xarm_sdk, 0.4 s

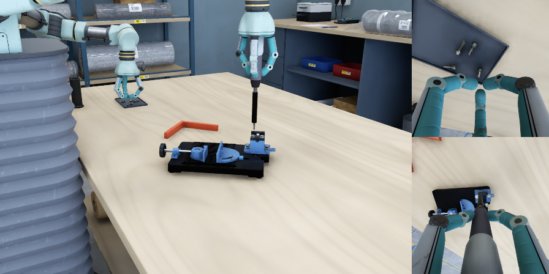R 644 -260 236, 1 -1 -100, 34 -94 1, 21, tips 0 -20 145, 16 11 146, -15 8 146. L 486 389 34, -7 -6 -100, 83 -55 -3, 11, tips 0 13 133, 12 -7 133, -12 -7 132. Base. Camera 49 -1140 438, 43 84 -34, 89 -46 -1
right.set_servo_cartesian([643.9, -259.7, 235.7, 179.3, -0.2, 20.1])
right.set_gripper_position(127)
right.move_thumb(0.0, -19.6, 145.5)
right.move_index(16.0, 10.6, 145.6)
right.move_middle(-15.2, 8.1, 145.5)
left.set_servo_cartesian([485.5, 389.4, 34.2, -178.3, 5.0, 56.5])
left.set_gripper_position(65)
left.move_thumb(0.0, 13.4, 132.6)
left.move_index(11.8, -6.7, 132.7)
left.move_middle(-11.6, -6.5, 132.4)
base.move(0.0, 0.0, 0.0)

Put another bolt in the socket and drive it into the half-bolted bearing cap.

right.set_servo_cartesian([643.8, -257.9, 230.3, 179.3, -0.2, 20.1])
right.set_gripper_position(40)
right.move_thumb(1.0, 4.4, 132.5)
right.move_index(-14.0, -10.5, 121.6)
right.move_middle(12.8, -6.9, 126.5)
left.set_servo_cartesian([485.4, 389.5, 34.3, -178.3, 5.0, 56.5])
left.set_gripper_position(66)
left.move_thumb(0.0, 13.8, 133.0)
left.move_index(12.0, -6.9, 132.9)
left.move_middle(-11.8, -6.7, 132.5)
base.move(0.0, -0.1, 0.0)
